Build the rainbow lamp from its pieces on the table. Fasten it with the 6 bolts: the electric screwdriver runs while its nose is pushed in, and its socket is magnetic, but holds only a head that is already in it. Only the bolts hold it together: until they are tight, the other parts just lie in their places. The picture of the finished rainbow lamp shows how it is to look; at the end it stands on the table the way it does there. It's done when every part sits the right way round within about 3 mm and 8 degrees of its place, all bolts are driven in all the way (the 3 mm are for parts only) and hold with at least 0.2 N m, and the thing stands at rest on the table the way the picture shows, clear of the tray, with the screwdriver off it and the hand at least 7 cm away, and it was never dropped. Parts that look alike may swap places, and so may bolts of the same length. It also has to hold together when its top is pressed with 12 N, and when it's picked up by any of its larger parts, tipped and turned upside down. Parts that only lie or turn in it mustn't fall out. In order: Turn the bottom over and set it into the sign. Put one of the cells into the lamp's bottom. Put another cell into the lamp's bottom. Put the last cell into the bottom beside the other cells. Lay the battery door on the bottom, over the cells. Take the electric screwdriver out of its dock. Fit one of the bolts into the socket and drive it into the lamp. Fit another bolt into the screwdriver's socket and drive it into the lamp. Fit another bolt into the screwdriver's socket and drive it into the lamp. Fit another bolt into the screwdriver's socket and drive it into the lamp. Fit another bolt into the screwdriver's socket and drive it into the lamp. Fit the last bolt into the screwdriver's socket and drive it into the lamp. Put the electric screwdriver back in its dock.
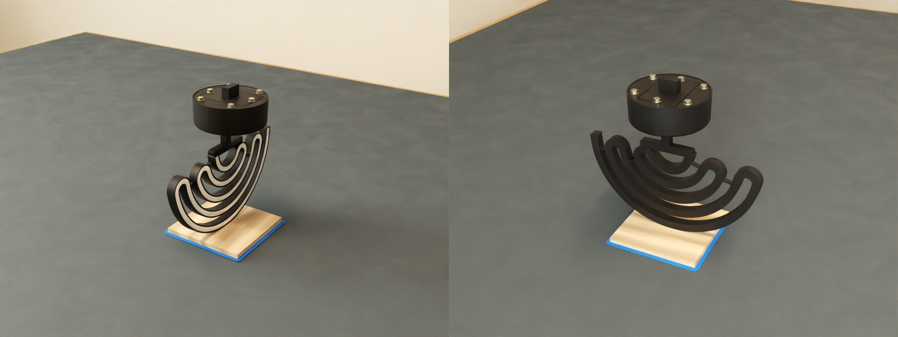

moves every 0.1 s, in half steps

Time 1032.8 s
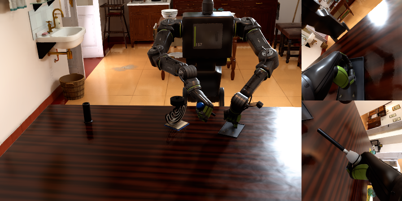C523 R546665567472587460590509456000t535563603i520537569m506535569r491531565l478530562e504617662 L598706629496600501498501400000t518461606i519444608m506456566r490459559l479459553e641623651

L500492503t500504500m500500503r500500502l500501502
L499486502i499499500m500500505r500500503
L493476503i499499500m500500506r500500504
Ri501507486 L488470504m500500505l500500502
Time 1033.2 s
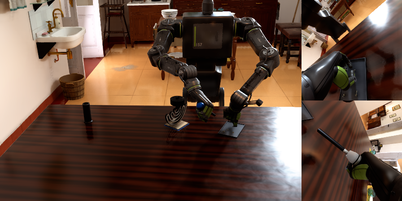C523 R546666567472587460590509456000t535563603i520537570m505535569r491531565l478530562e504617662 L597702629496600501498501400000t518464606i518442608m507456572r490459563l479460555e642622651

L486470502m500500502l500500502e489482495
L489478502m500500502r500500502
Ll500500502
Rm500509486
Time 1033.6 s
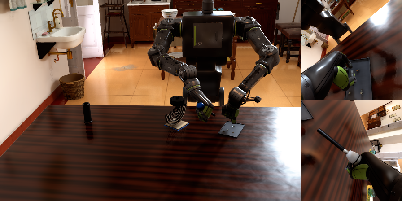C523 R546666567472587460589509456000t535563603i520537570m505535569r491531565l478530562e504617662 L595699629496600501498501400001t518464606i518441608m507457574r490459565l478460558e641619650

L500496503r500501501
Ll500500501
Ll500501501
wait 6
Rm501509486
hold
hold
hold
hold
Rl501510486
hold
Rm500509487
hold
hold
hold
Rm499509486
hold
Rl500509485
hold
hold
hold
Ri500507486
Rr499511490
hold
Ri501507486l500509486
Rm500509486
hold
hold
Rr499511491
hold
hold
hold
Rm501509487
hold
hold
hold
hold
Ri502507486
Rm500509486
hold
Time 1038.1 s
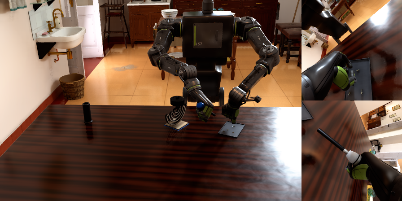C523 R546665567472587460590509456000t535563603i520537570m505535569r491531565l478530563e504617662 L595699629496600501498501400001t518464606i518441608m507457574r490460566l478461559e641619650

hold
Ri501507486
hold
hold
Rm499509486
hold
hold
Rr498511491
hold
hold
hold
hold
hold
hold
Rm500509487l500509485
hold
Rr499511491
hold
Ri501507486
hold
hold
hold
Rm501509486
hold
hold
hold
hold
hold
Rm500509486
hold
hold
hold
hold
hold
hold
Rm499509487
hold
hold
hold
hold
hold
hold
hold
Rm500509486
Rl501510485
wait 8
Rl500509485
hold
Rm501509486
hold
hold
Rr499511490
hold
hold
Rm500509487l500509486
hold
hold
hold
hold
Rm499509486
Rr499511491
hold
hold
hold
hold
Rr498511491
hold
Li500501500
R510496514m500509486 L506490499498502503500t500496500i501505500
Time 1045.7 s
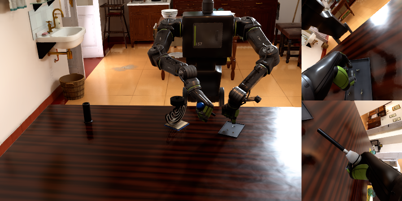C523 R546665567472587460590509456000t535563603i520537570m505535569r491531565l478530563e504617662 L595699629496600501498501400001t518464606i518441608m507457574r490460566l478461559e641619650

R523498530 L515480493493506510500
R530500545498502499500 L518476491490506515500i501505500
R529500552498504499500r499511491 L517480493490506515500i500504500
R525504559497510498500 L515484493492506511500t500498500i500503500
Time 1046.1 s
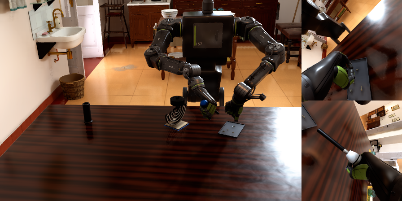C523 R552666575471587459589508455000t535563603i520537570m505535569r491531565l478530563e499619665 L598695627487599495494494400000t518461606i519447608m507457574r490460566l478461559e649616651

R520508563493516495500 L512488494493504510500t500497500
R512512567492522494500 L507494497495502507500t500496500
R506514572490530493500e467532523 L500500500t500497498i501504497m500500499
R498518577489534492500 Lt502489493i503512492m500500497r500500498l501499498
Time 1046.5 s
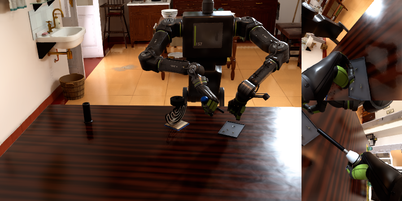C523 R555669589468585458580501440000t535563603i520537570m505535569r491531565l478530563e491625670 L600694625482598492492490401000t518459607i519448608m507457574r490460566l478461559e653616652

R494524579487538491500m501509487 Lt503481486i504519485r500500497
R494530581484540491500 Lt504477482i505522481m500500497l501499497
R498538584484542491500 Lm500500497r500500497l500500498
R500544580484542491500 Li505521482m500500497r500500497l500500498
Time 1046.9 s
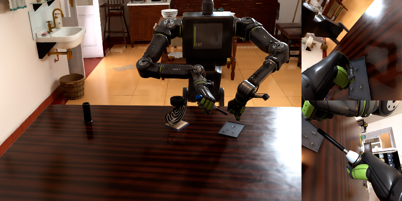C523 R554676607461582459559488420000t535563603i520537569m506535569r491531565l478530563e488638678 L600694625482598492493490401000t518459606i520449607m507456570r490460563l479460556e652616652

R501548579484540491500 Lt504477482m500500497l500500498
R502550570485534494500e528556534 Lm500500497r500500497l500499498
R504546557488530496500m500509486 Lm500500497l500499498
R504540539492522497500i501507487 Lm500500497r500499497l500499498
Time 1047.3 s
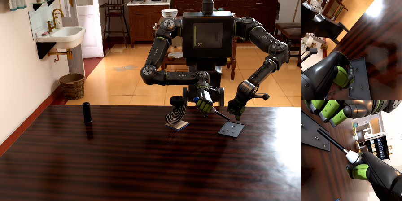C523 R554687621455580460535475410000t535563603i520537569m506535569r491531565l478530563e493651686 L600694625482598492492491401000t518458606i519449607m507456567r491460559l479459554e652616652

R505534528495516497500 Lm500500497l500499498
R503522517 Lm500499498l500499498
R506512509500504500500 Lm500499498r499499499l500499498
R502504504m499509487 Lr499499499
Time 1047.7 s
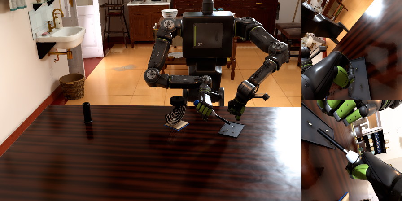C523 R555693625453580462528472408000t535563603i520537569m506535569r491531565l478530563e497656688 L600694625482598492492491401000t518458606i519449607m507456564r490459557l478458552e652616652

R500500503 Lr499499499
Lr500499499
Lr500499499
hold
hold
Lr500499500
hold
hold
Rm500509486
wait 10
Rm501509487
hold
hold
hold
hold
hold
Rm500509487
hold
hold
hold
hold
Rm499509486
hold
hold
hold
hold
hold
hold
hold
Ri501507486
hold
hold
Rm500509487
hold
hold
hold
hold
hold
hold
hold
hold
hold
Rm501509487
hold
hold
Rr499511490
hold
hold
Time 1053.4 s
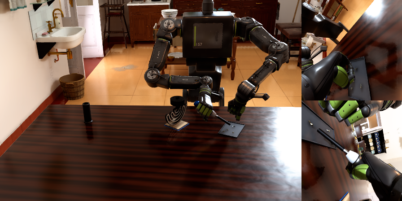C523 R555693625453579462528472408000t535563603i520537569m505535569r491531565l478530562e497656688 L600694625482598492492491401000t518458606i519449607m507455563r490457556l478458551e652616652

Rm500509487
hold
hold
hold
Rm499509487
Rr498511491
hold
hold
Rr499511491
hold
hold
hold
hold
Rm500509486
Rl500509485
hold
hold
hold
Ri501507487
hold
hold
hold
hold
hold
hold
Rm501510487
Rl501510486
hold
hold
hold
hold
Rm500509487
hold
Rl500509486
Rm499509486
hold
hold
Rl500509486
hold
hold
hold
hold
hold
hold
hold
Rm500509487
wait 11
Rm501509486
hold
hold
hold
hold
hold
Rm500509487
hold
hold
Ri502507486
hold
Rm499509486
hold
hold
Ri501507486r499511492
hold
hold
hold
Rr498511491
hold
hold
hold
L500502503
Rm500509487r499511491 L499514502500504500500
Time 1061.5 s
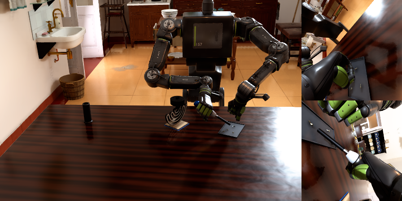C523 R555693625453579462528472408000t535563603i520537569m505535569r491531565l478530562e497656688 L600695625482598492492491401000t518458606i519449607m507455563r490457556l478458551e652616652

L499526502500508500500
L498532503498508499500e480514498
L496534502498508499500
R503498507501502498500 L496528502500506500500
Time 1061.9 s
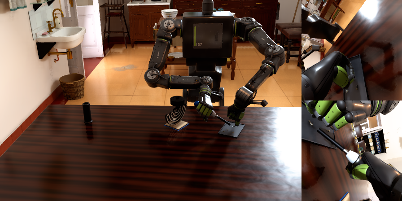C523 R555693626453579462527472408000t535563603i520537569m505535569r491531565l478530562e497656688 L599703625482598493486490401000t518458606i519449607m507455563r490457556l478458551e648619651

R506502509501504498500 L498520503
R508506510503506500500i501507486 L499512504
R506506512504506498500 L500508503
R506504509 L499504502
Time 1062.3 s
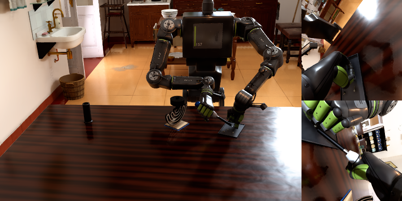C523 R556695628452581466524474406000t535563603i520537569m505535569r491531565l478530562e500657689 L599706626482598493485491402000t518458606i519449607m507455563r490457556l478458551e647622652

R504502505501502498500 L499502502
R502502501m501509487
R502502501
hold
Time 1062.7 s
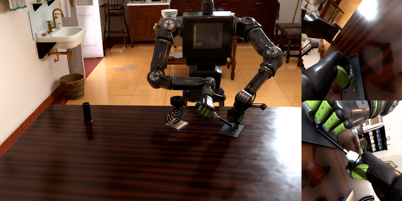C523 R557696628452581466523474406000t535563603i520537569m506535569r491531565l478530562e501658689 L599706626482598493485491402000t518458606i519449607m507455563r490457556l478458551e646622652

hold
R499496502500500500500
Rm500509487
hold
hold
hold
hold
Rm499509487
hold
hold
hold
hold
hold
hold
Ri500507487
hold
hold
Rm500509486
hold
Ri501507486
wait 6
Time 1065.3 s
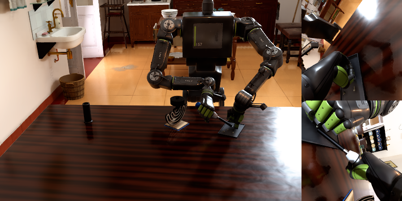C523 R557696628452581466523474406000t535563603i520537569m506535569r491531565l478530562e501658689 L599706626482598493485491402000t518458606i519449607m507455563r490457556l478458551e646622652

Rm501510487
hold
Ri502507486
hold
hold
hold
Rm500509487
Rr499511490
hold
hold
Ri501507487m499509486
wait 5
Rr498511491
hold
hold
hold
Rr499511491
hold
hold
R502498501m500510487
R503496500500498500500
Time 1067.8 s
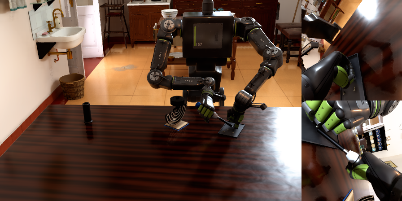C523 R557696628452581466523474406000t535563603i520537569m505535569r491531565l478530562e501658689 L599706626482598493485491402000t518458606i519449607m507455563r490457556l478458551e646622652

R506496499i500507486
R507496497500498500500
R507496500
R507496500e505494493
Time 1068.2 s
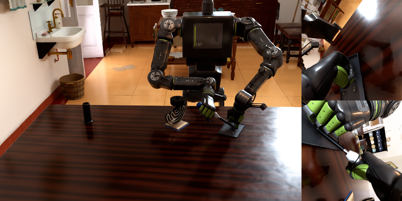C523 R558696627452581465524474407000t535564603i519537569m505536569r491531565l478530562e502658689 L599706626482598493485491402000t518458606i519449607m507455563r490457556l478458551e646622652

R506498502
R504498501i501507486
hold
R503498502
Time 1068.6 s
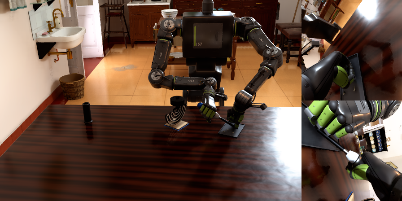C523 R559696627452581465524474407000t535563603i520537569m505536569r491531565l478530562e502657688 L599706626482598493485491402000t518458606i519449607m507455563r490457556l478458551e646622652

Rm501509486
R502496501500500497500
R500496503 L499498502
L500492503
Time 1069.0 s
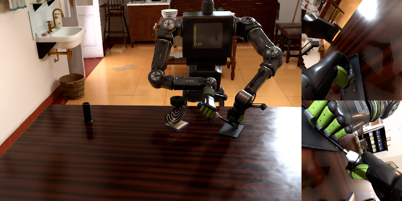C523 R560696627453581465524474407000t535563603i520537569m506535569r491531565l478530562e502657688 L599706626482598493485491402000t518458606i519449607m507455563r490457556l478458551e646622652

L503484502
R500494503 L506474502
R498492503i502507487m500509486 L506464502500496500500t503481486i504517486m500500502r500501501l500501501
R494490501 L502458501500492500500t501492494i501506495m500501506r500502503l501502504
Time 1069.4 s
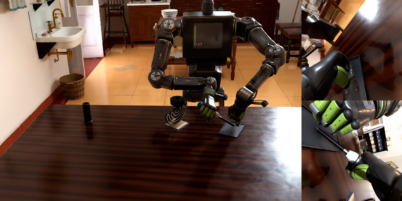C523 R559696627453581465524474407000t535563603i520537569m506535569r491531565l478530562e502657688 L600701625482598493487490401000t518458606i519449607m507455563r490457556l478458551e649619652

R489488502502500501500 L499460502500492500500t500503500i499495500m500502508r500504507l501501505e514476498
R485484504 L496466502500492500500t500505500i499493500m499501506r500501506l501502507
R483484503500500500500 L496480502500494500500i499494501r500501504
R483486503m499509487 Lm500500502r500500502
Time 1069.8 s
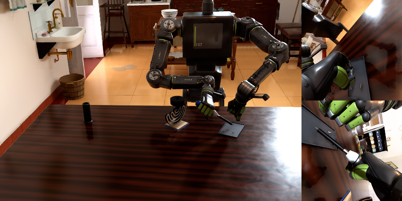C523 R557693627452581465525474407000t535563603i520537569m506535569r491531565l478530562e499657688 L600694625482598492492490401000t518462606i519443607m506457571r490460563l479461558e652615651

R491490503500500500500 Lm500500502r500500502l500500502
R496494502i501507486 L500498503m500500502r500500502l500500501
R499496502 Lm500500502r500500502
Lm500499502
hold
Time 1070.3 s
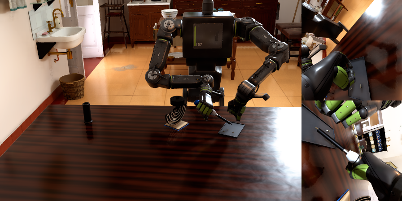C523 R555693627452581465525474407000t535563603i520537569m505535569r491531565l478530562e498656688 L600694625482598492492490401000t517464606i518442608m506457574r490460566l479461560e652615651

hold
hold
hold
hold
Rm500509487
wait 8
Ri500507487
hold
hold
hold
hold
Ri501507486m501509487
hold
hold
